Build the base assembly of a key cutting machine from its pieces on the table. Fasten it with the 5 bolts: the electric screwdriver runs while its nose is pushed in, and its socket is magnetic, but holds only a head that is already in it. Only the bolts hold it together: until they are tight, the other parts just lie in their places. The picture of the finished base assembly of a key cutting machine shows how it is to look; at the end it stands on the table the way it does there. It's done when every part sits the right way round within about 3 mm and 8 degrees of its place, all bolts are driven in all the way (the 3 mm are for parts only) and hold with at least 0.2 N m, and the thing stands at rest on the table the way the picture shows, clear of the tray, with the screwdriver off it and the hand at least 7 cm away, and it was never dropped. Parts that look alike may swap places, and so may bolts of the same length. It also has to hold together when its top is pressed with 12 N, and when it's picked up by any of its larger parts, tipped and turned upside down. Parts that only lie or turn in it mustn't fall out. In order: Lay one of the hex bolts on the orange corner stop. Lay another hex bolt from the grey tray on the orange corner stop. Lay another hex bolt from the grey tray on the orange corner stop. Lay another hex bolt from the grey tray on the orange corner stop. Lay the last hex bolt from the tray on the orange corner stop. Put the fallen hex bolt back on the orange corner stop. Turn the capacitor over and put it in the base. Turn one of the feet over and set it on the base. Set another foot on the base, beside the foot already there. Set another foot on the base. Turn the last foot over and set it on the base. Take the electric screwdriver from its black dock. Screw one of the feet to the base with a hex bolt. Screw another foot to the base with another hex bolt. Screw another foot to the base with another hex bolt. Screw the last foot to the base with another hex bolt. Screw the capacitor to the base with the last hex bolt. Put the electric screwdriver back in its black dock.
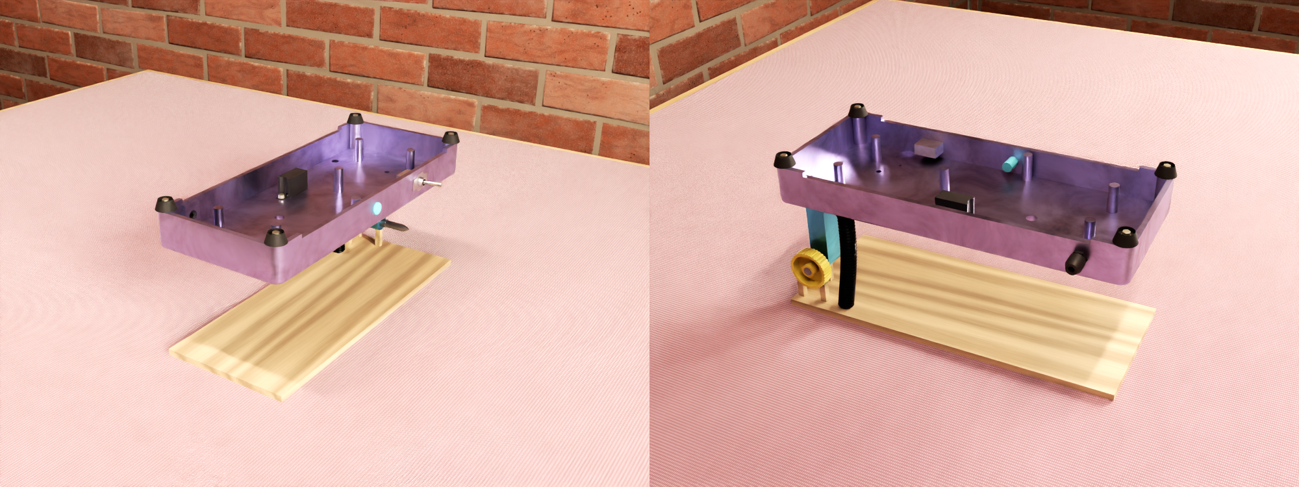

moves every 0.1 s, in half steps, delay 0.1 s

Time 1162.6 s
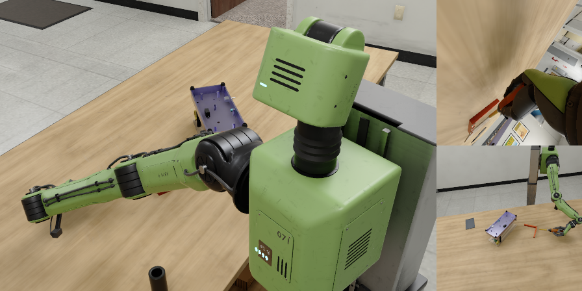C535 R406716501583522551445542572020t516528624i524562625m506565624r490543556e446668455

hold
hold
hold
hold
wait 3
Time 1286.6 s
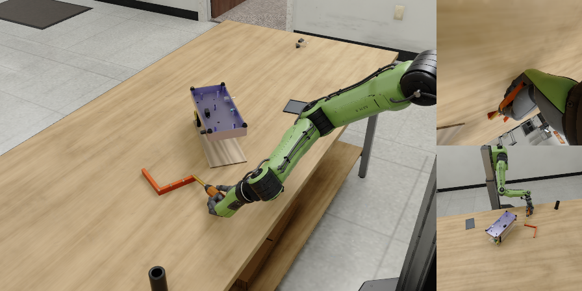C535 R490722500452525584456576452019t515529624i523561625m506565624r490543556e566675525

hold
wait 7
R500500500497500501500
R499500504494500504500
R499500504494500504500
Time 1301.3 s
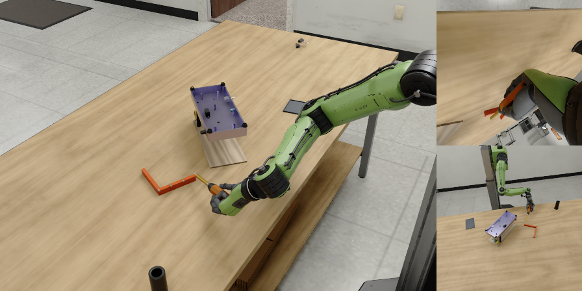C535 R493716495451526583454573450019t514529624i523561625m506566624r490543556e565674525

hold
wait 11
Rt503527490
hold
hold
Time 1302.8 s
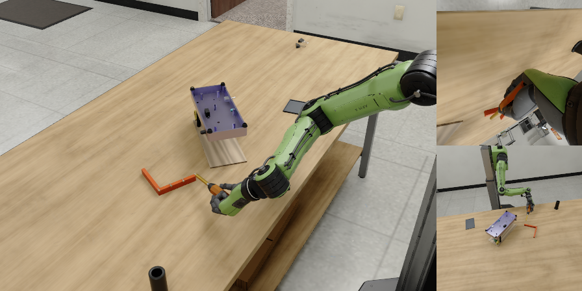C535 R493716495451526583454573450019t515529624i523561625m506566624r490543556e565674525

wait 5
Rt501527490
hold
hold
hold
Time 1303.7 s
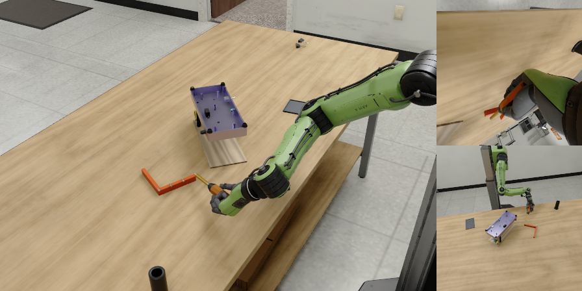C535 R493716495451526583454573450019t515529624i523562625m506566624r490543556e565674525

hold
hold
hold
hold
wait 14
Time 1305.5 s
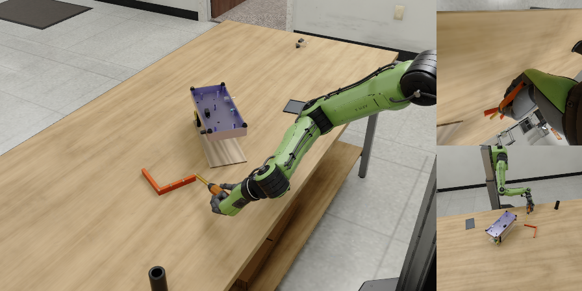C535 R493716495451526583454573450019t515529624i523562625m506566624r490543556e565674525

hold
hold
hold
hold
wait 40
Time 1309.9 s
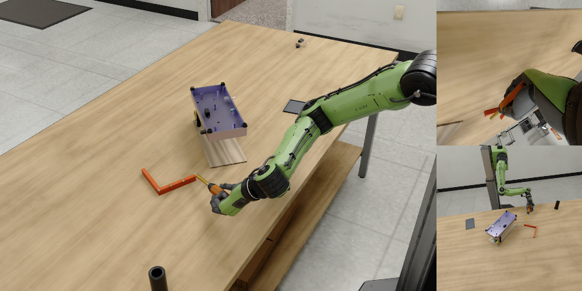C535 R493716495451526583454573450019t515529624i523562625m506566624r490543556e565674525

hold
hold
hold
hold
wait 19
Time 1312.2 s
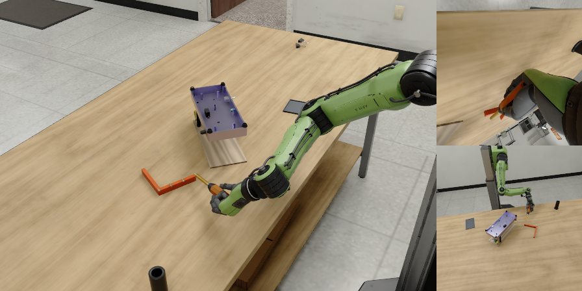C535 R493716495451526583454573450019t515529624i523562625m506566624r490543556e565674525

hold
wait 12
R499492497502502501500m499483492
R492478493502504501500
R488462487504506501500
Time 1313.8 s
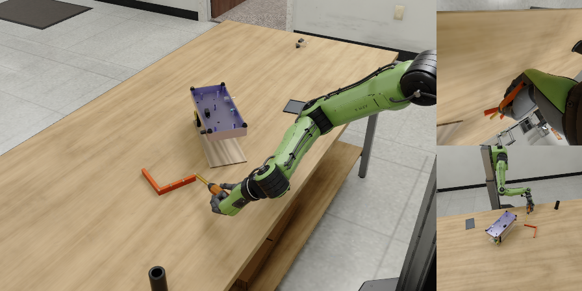C535 R493716495451526583454573450019t515529624i523562625m506565624r490543556e565674525

R485446484504508501500
R485438484503510503500
R487432484504510501500
R490432486504510501500
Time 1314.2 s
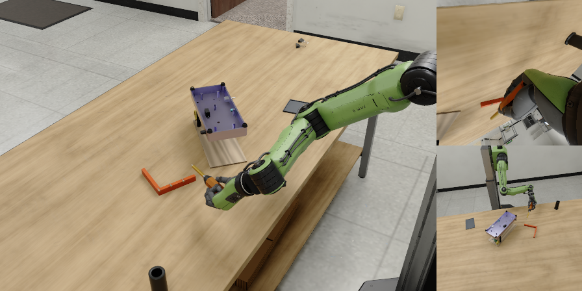C535 R490706492456523587450574455019t515529624i523562625m505565624r490543556e561674520

R493438489502510501500
R496448494502510501500
R499456497502508501500
R501468498
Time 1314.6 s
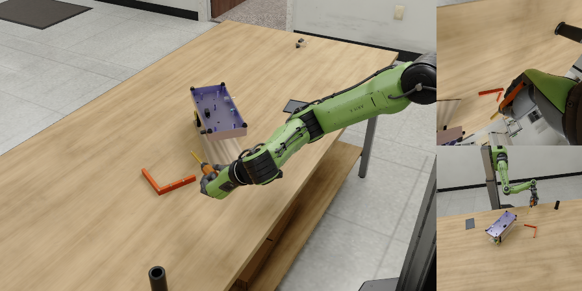C535 R488693490463522590447575460019t515529624i523562625m505565624r490543556e556673514

R500484500500502500500
hold
hold
Rt500527490
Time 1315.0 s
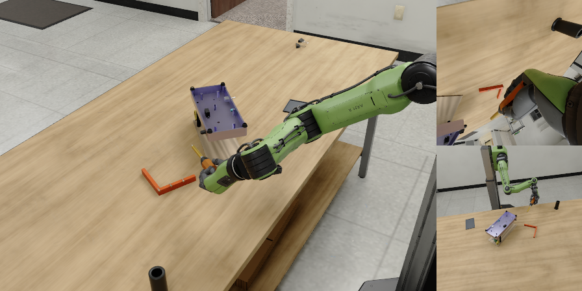C535 R488689489465522591446575461019t515529624i523561625m505565624r490543556e554672512

hold
hold
hold
hold
